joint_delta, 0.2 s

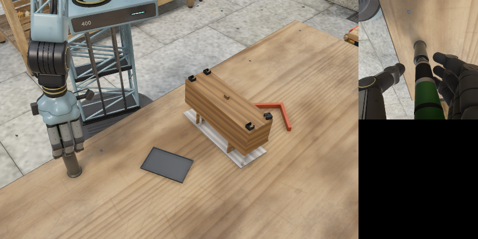R joints 10 35 -12 112 0 29 -28, 644 -243 903, 4 -14 -99, 99 14 2, 60, tips 0 -41 176, 30 38 178, 0 43 178, -30 39 178. Torso joints 505. Base. Camera 1377 -184 1638, -65 28 -71, 39 92 0

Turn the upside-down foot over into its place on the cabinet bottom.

R497465495494494541500498t500500500i500500500m500498500r500500500 B500500500
